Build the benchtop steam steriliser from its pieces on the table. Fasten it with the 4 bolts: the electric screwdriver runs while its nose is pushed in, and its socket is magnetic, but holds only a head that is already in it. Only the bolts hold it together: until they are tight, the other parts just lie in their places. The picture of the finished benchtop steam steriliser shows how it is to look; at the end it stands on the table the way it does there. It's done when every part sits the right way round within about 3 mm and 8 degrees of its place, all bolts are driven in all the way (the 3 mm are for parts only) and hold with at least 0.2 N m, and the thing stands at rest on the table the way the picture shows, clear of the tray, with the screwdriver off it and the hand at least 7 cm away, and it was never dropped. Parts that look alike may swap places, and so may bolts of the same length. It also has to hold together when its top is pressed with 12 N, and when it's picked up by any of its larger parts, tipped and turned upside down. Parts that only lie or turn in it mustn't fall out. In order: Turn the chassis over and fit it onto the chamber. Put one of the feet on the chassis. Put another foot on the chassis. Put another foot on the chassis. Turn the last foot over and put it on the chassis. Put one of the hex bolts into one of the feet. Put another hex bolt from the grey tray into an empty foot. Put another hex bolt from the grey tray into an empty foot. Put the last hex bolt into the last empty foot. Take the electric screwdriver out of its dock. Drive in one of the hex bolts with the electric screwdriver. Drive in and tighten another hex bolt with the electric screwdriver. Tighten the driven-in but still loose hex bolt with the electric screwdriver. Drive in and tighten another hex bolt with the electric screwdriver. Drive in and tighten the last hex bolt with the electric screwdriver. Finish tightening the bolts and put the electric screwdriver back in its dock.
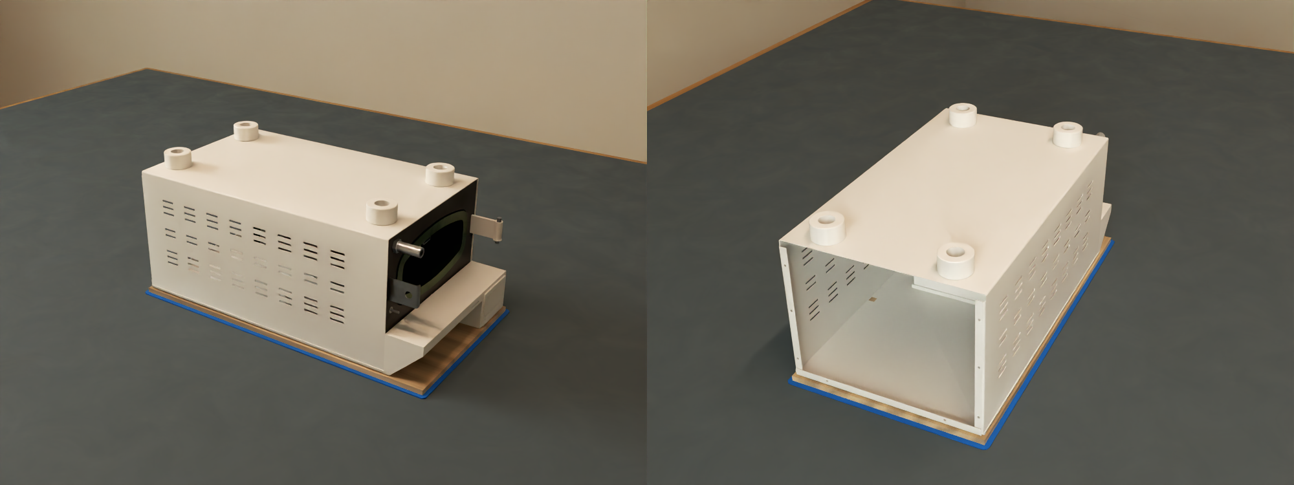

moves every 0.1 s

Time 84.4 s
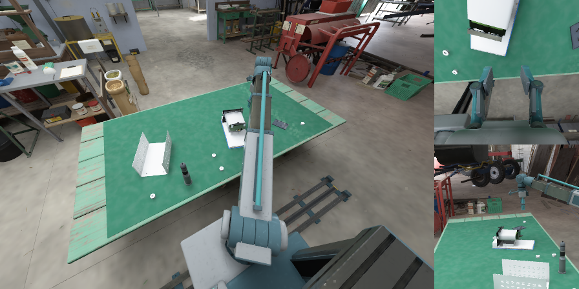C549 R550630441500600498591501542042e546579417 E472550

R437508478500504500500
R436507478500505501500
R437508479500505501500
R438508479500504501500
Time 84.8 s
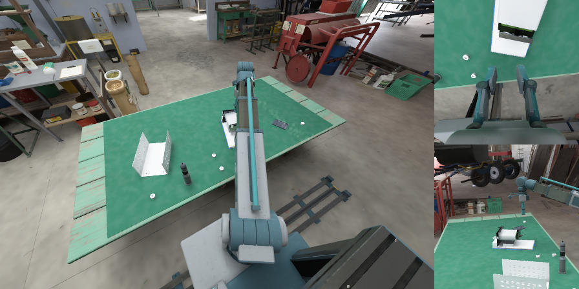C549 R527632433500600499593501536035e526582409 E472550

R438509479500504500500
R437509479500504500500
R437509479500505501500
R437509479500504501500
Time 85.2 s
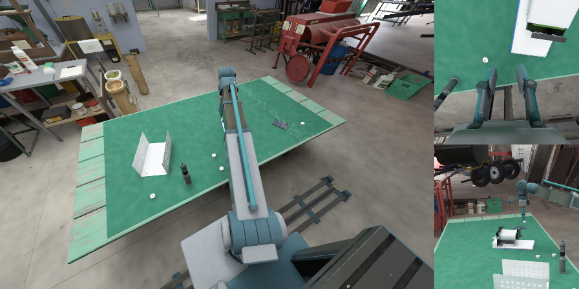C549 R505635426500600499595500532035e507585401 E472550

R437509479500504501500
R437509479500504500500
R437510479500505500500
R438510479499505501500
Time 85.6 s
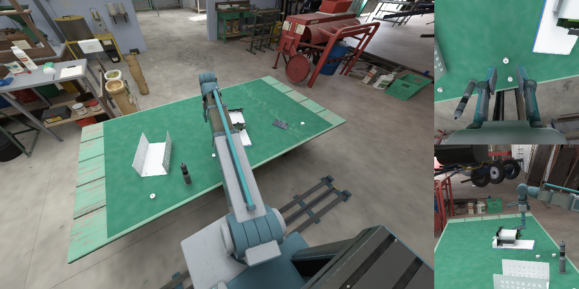C549 R483639418500600499596500526035e489588394 E472550

R438511480499504501500
R438511481500504501500
R437512481500504501500
R437513480500504501500
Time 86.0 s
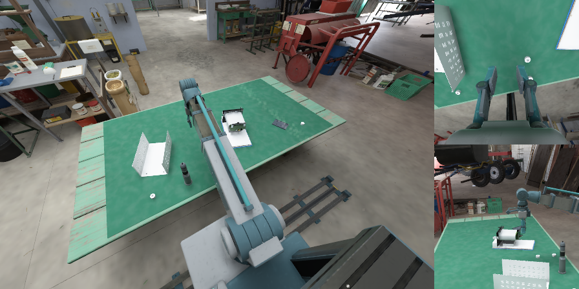C549 R460643411500600499598500521035e470591389 E472550

R438514480500504501500
R438515481500504500500
R439516482500504500500
R439519482500504501500
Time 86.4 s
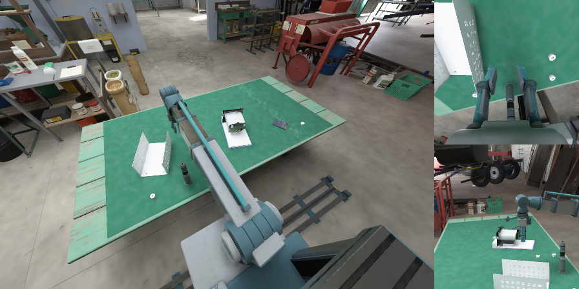C549 R441647405500600499599500517035e451596383 E472550

R443522482500504501500
R449525482500504501500
R459526485
R473524490500502501500
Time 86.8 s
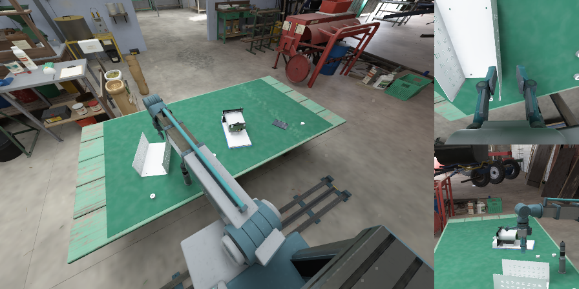C549 R420656398500600499599500512035e435603379 E472550

R486518495
R494510498
R498504499
hold
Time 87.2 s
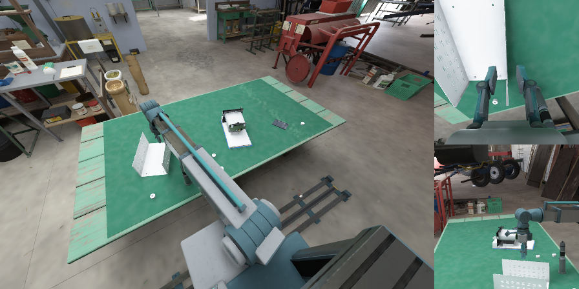C549 R416661397499600499599501511035e432607377 E472550

hold
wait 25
R500501500500500500496
R500506499
R500513499
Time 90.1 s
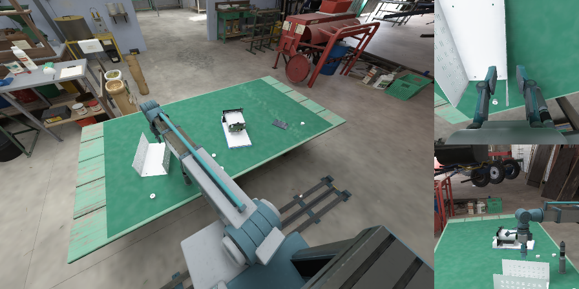C549 R416662397499600499599501511034e432607377 E472550

R500522498499501500506
R499529498
R500533499
R500535499
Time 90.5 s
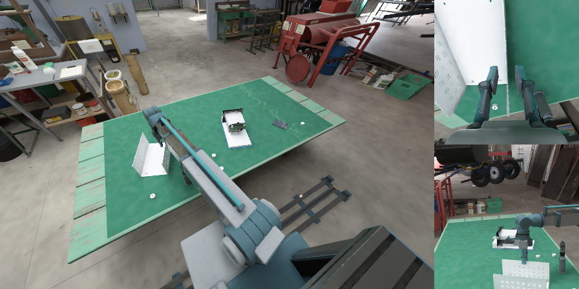C549 R416671396499600498599501510030e432615377 E472550

R500535500
R500535500
R499530500
R499523499
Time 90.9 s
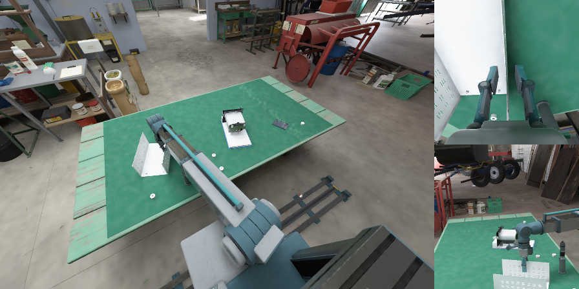C549 R416683396499600498599501510030e432626377 E472550

R499514499
hold
hold
R500500500500500500470
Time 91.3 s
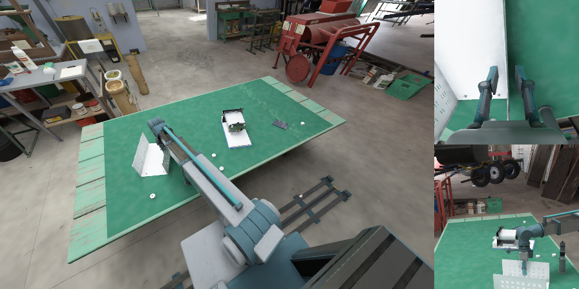C549 R416687396499600498599501510030e432629377 E472550

hold
hold
hold
hold
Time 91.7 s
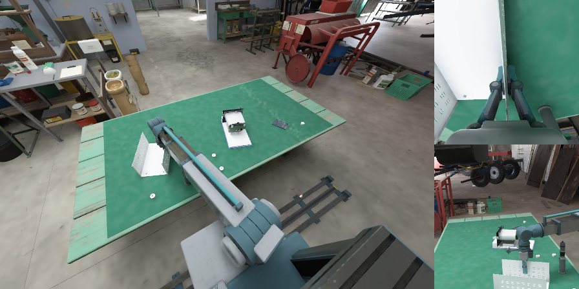C549 R416687396499600498599501510001e432628377 E472550

hold
hold
R500500500500500500500
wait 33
R500498500
R500493500
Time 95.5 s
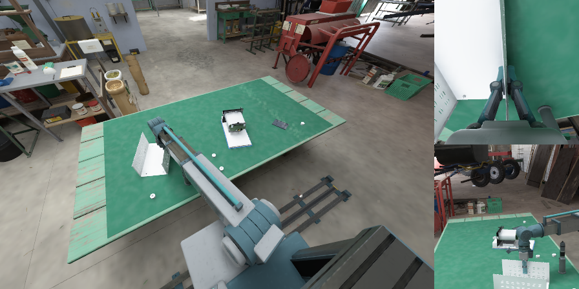C549 R416687396499600498599501510000e432629377 E472550

R501484501
R504472502498502502500
R507461503496505506500
R513459504492509510500
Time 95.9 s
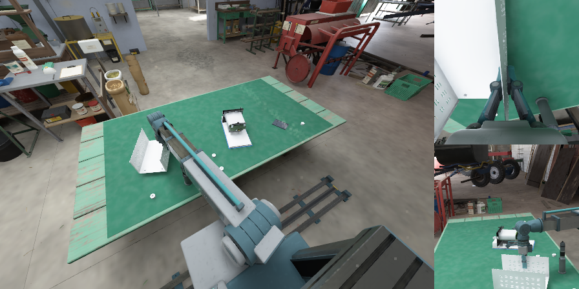C549 R418677397497600495600503507000e434622378 E472550

R519464505489512513500
R522472506487513514500
R522477506487514515500
R522481506487514514500
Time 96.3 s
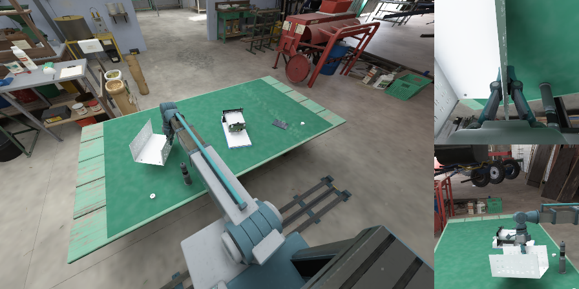C549 R425667399479596482598519489000e448614386 E472550

R522484507487514515500
R523486507486514515500
R523488507486514515500
R522490507487514515500
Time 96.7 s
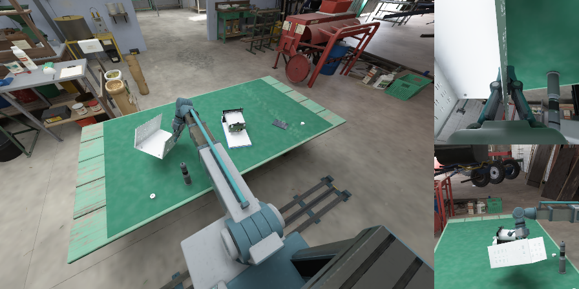C549 R433663401460587472590531468000e464614393 E472550

R522491508487514514500
R522492508487513514500
R522493509487513515500
R522494509488514515500
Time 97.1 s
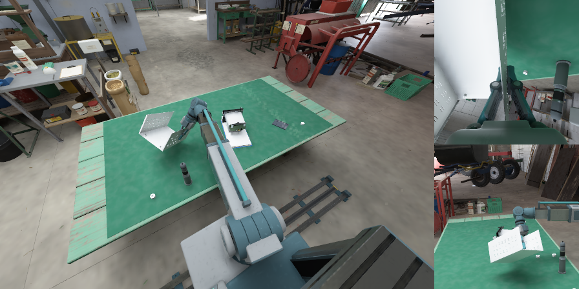C549 R439661403443575467579537451000e479618398 E472550

R522494509488514515500
R522494509487514515500
R522495509487514515500
R522495509487514514500
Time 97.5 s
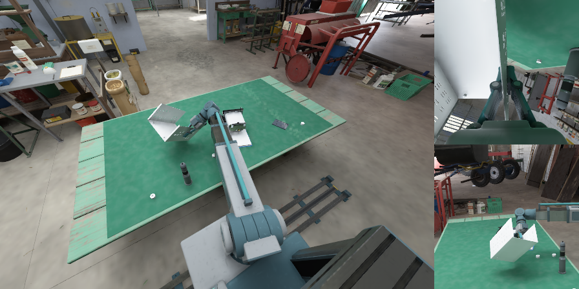C549 R448659407424556468559539429000e494625400 E472550

R522496508488514514500
R523497508488513514500
R523498508488513515500
R524499508488513515500
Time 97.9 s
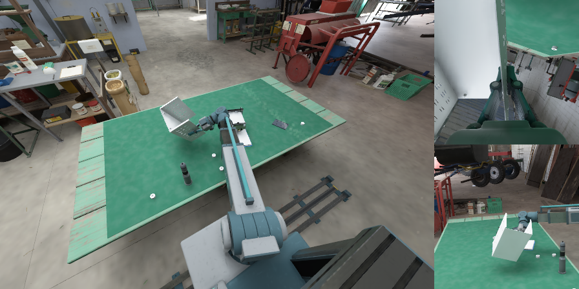C549 R456659410411538474539534415000e508633400 E472550

R524500508488514514500
R523500509488514514500
R522500509488514514500
R522501510488514514500
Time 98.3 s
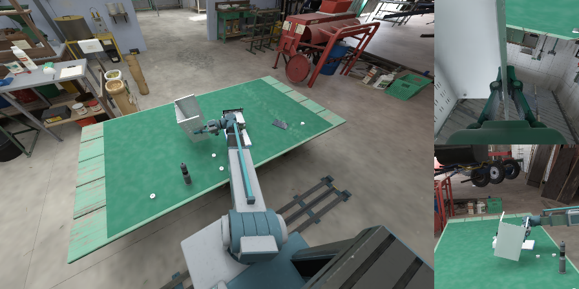C549 R463659413403521484521526406000e519642397 E472550

R522502509488513514500
R522504508489512513500
R520506508491511512500
R515507506493509509500
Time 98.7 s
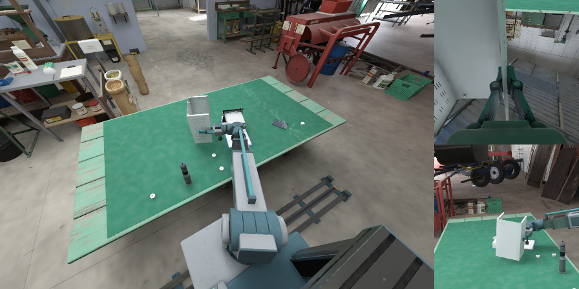C549 R471661416400502500501511401000e527651393 E472550

R510508504496506506500
hold
R502502500501501502500
hold
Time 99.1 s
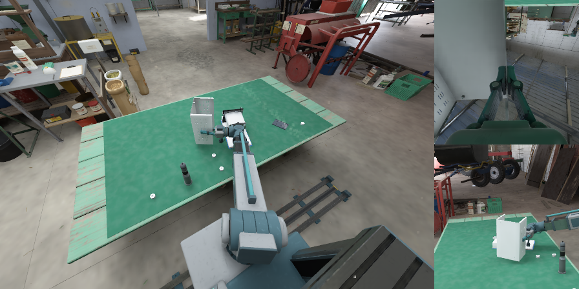C549 R473663417400499504496507400000e529656391 E472550

R501499499503500501500
hold
R500499500
hold
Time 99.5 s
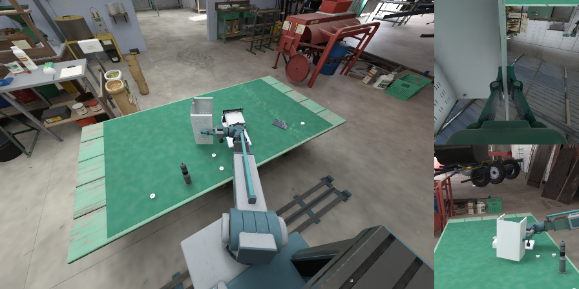C549 R473663417400498504496508400000e529656391 E472550

hold
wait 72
R500500500501501501500
R500502499500501501500
R501504499499501501500
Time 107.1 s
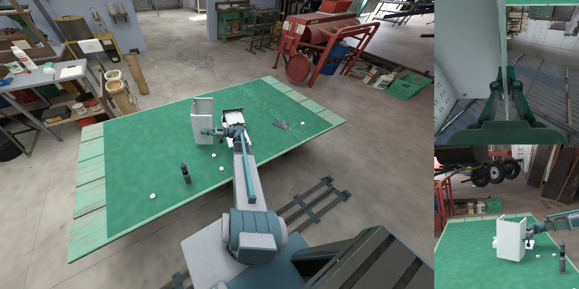C549 R473663417400498504495507400000e529657391 E472550

R501504499498501501500
R501505499498501501500
R501505499498501500500
R500505499498501500500
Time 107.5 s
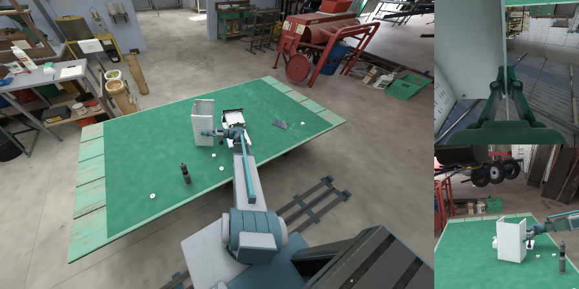C549 R474666417400498506494502400000e530658390 E472550

R500505499
R500504499500500501500
R499504499
R500503500
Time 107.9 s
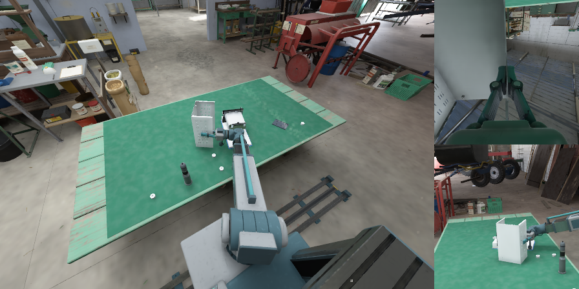C549 R473668416400498506494500400000e529660389 E472550

R500503501
R500503501
R500503501
R500505501
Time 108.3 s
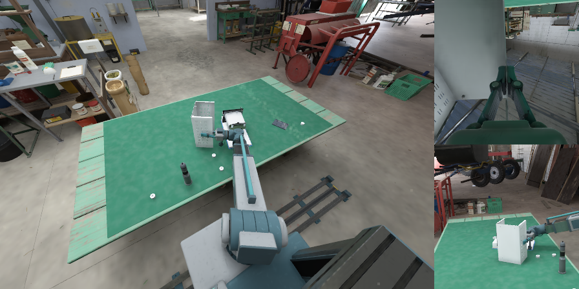C549 R473668417400498506494500400000e529661390 E472550

R500499500
hold
hold
hold
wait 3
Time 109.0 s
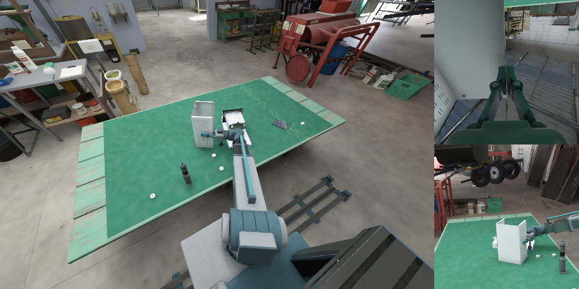C549 R473668416400498506494500400000e529661390 E472550

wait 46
R501500500500500499524
hold
hold
hold
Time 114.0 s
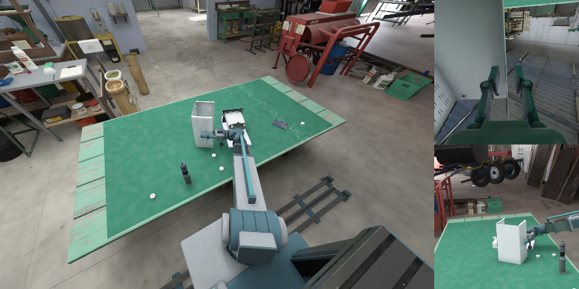C549 R474668417400498506494500400031e529660390 E472550

hold
hold
R504500500
R511500500
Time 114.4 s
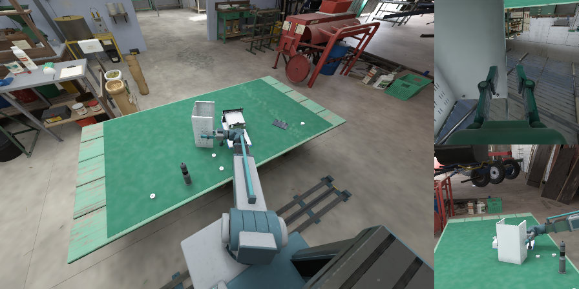C549 R474668416400498506494500400030e530660390 E472550

R522500499
R533500498
R539500497
R542500497
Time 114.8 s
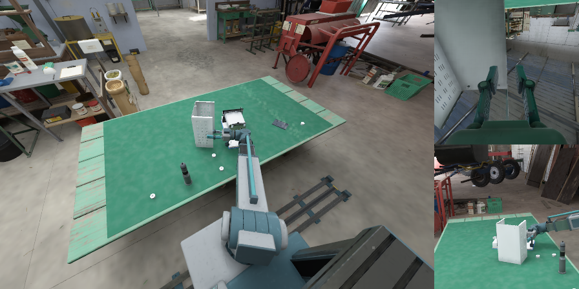C549 R486668416400498506494500400030e538660389 E472550

R542497498
R542492500
R542483504501499498500
R541473510504497495500
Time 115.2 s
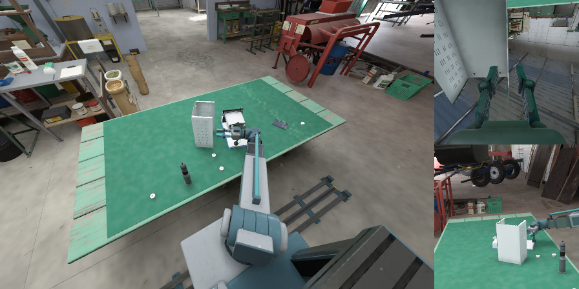C549 R501664416400500506494501400030e551658390 E472550

R535468514508494492500
R525470515512492489500
R514477514514490486500
R507482514514490485500
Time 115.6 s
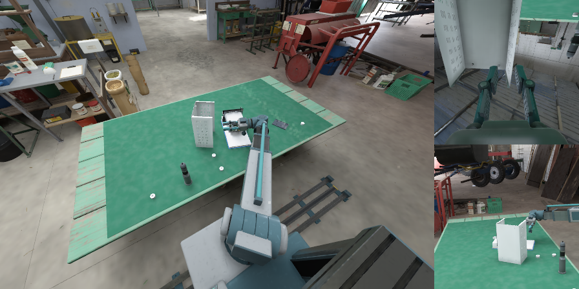C549 R509655421401514497505515401030e559644398 E472550

R503486514514489485500
R501488513514489485500
R500488513514489485500
R499488514514489486500
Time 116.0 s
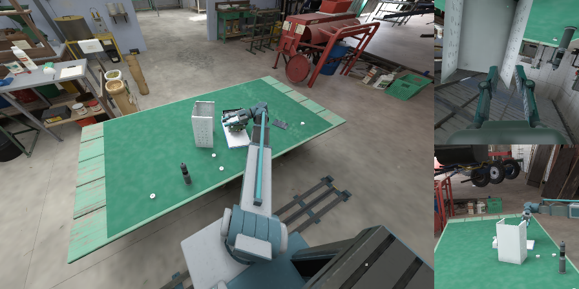C549 R510650426407534488522529407030e557630408 E472550

R499488514514488486500
R498489515514488486500
R497488514514488485500
R498487515514488485500
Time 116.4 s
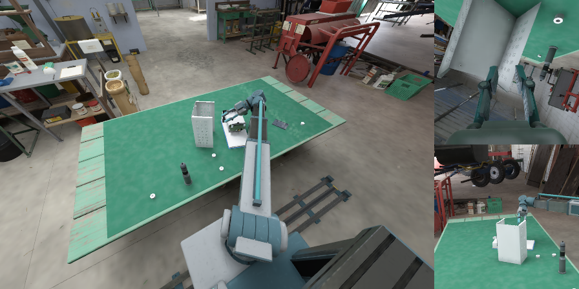C549 R509646431416552482542539418030e553618416 E472550

R498487515513488485500
R497486517513487485500
R496484517513487486500
R496483517513487485500
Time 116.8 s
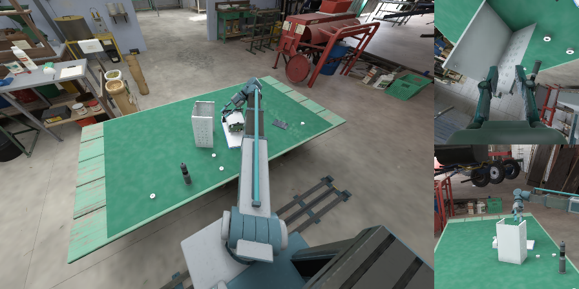C549 R508641437430569480561542432030e545605423 E472550

R497482517512487485500
R496480517512487485500
R497479517511487485500
R497478517511487485500
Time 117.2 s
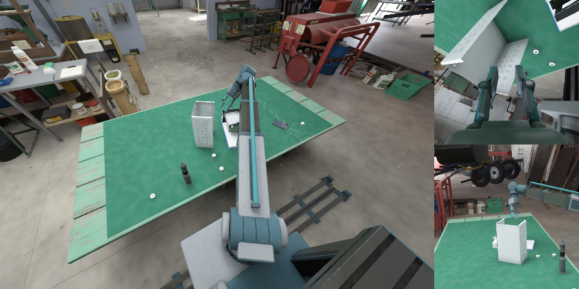C549 R507635443446582481576538447030e536592428 E472550

R497478517511487485500
R496477518511486484500
R495475518511486484500
R493473518511487484500
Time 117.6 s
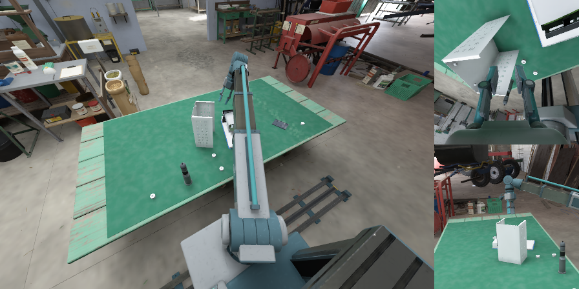C549 R506625450468594486591526468030e525580432 E472550

R492472518510487484500
R491472517510487483500
R489476517509487483500
R486483516508488484500
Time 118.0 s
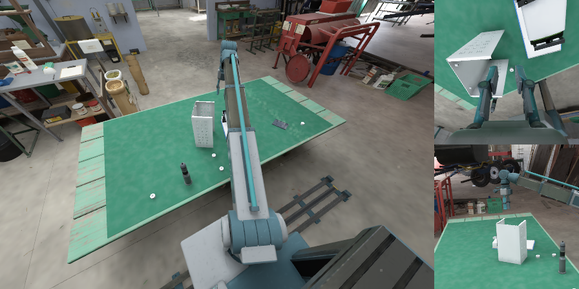C549 R503617455486599493598512483030e512568434 E472550

R486494513507491487500
R488506509
R493511504502498496500
R497509502501499499500
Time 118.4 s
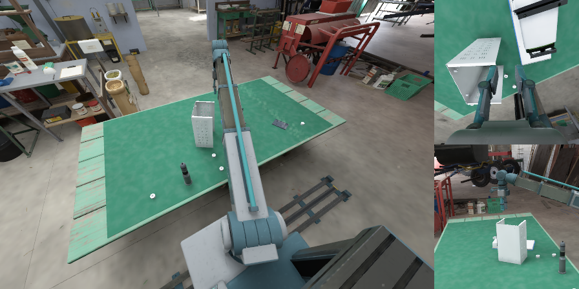C549 R499617459499600498600501492030e502568435 E472550

hold
hold
hold
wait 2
B500506500
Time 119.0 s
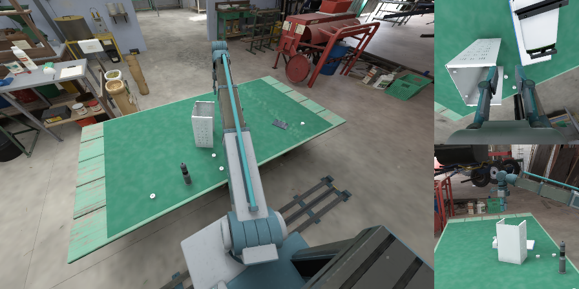C549 R499618459499600499600501492030e502568435 E472550

B500519500
B500534500
B500546500
B500554500
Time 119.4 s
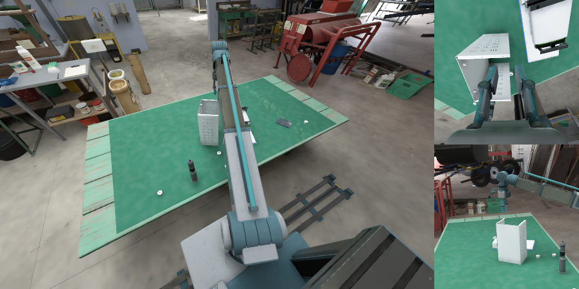C549 R499616459498600499600501492030e502566435 E472550

B500558500
B500556500
B500550500
B500539500
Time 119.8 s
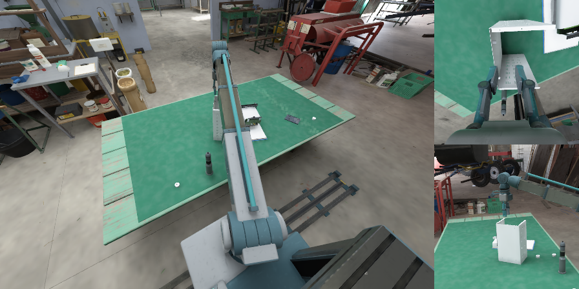C550 R500618455499600499600501492030e503568431 E472550

B500526500
B500511500
hold
hold
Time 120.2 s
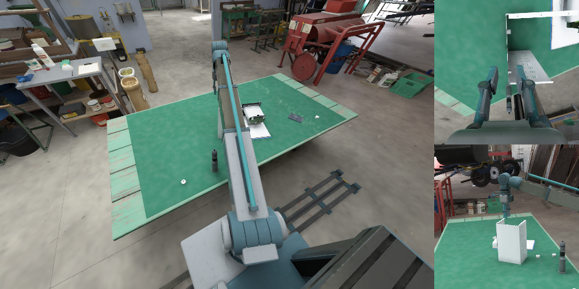C551 R504620456499600499600501492030e507571432 E472550

hold
hold
hold
hold
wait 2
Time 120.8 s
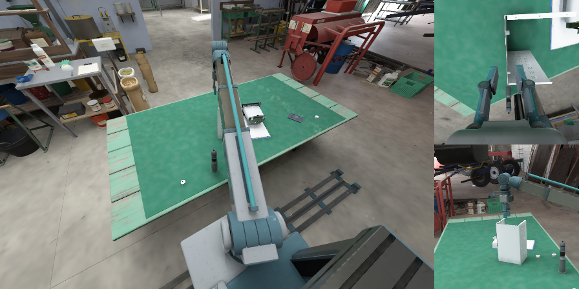C551 R503620455499600499600501492030e506571431 E472550

hold
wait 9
R500502500500500500504
R500506501
R500510501
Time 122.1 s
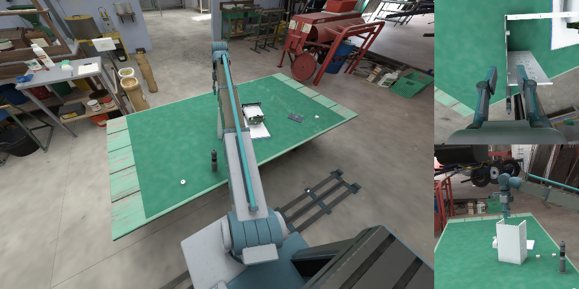C551 R503622456499600499600501492034e506572431 E472550

R500513501
R500512501
hold
hold
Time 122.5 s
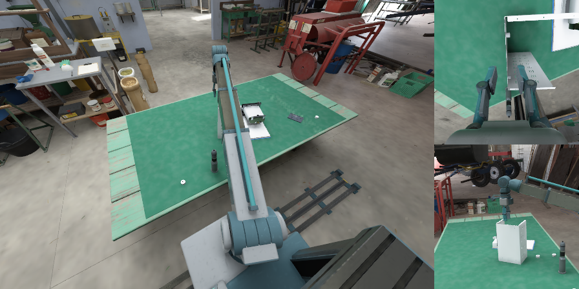C551 R503625456499600499600501492034e506575432 E472550

hold
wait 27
R500502500500500500496
R500508499
R500516499
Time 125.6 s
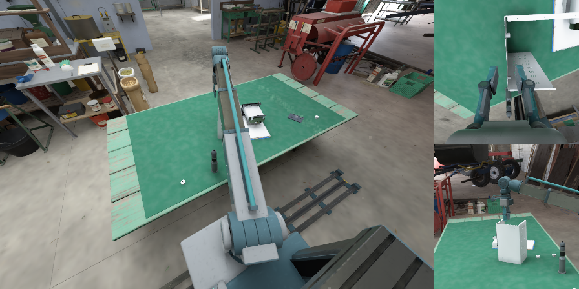C551 R503627456499600499600501492030e506576432 E472550

R501525499
R501531499
R501534500
R500535500
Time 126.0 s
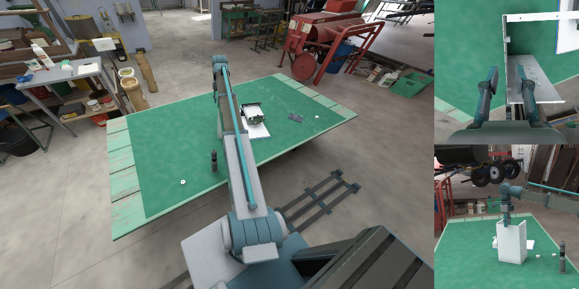C551 R504637455499600499600501492030e507585431 E472550

R499535500501499500500
R499534500
R499529500
R499523500500500500500
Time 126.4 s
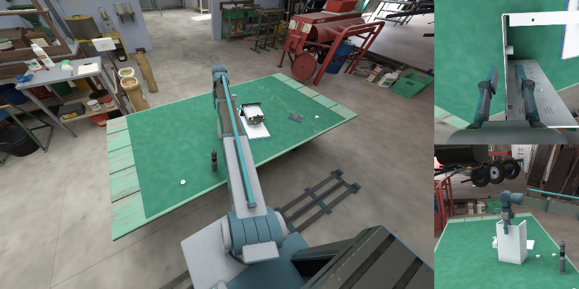C551 R503649456499600499600501492030e506595430 E472550

R499514499
R500506499
hold
R500500500500500500470
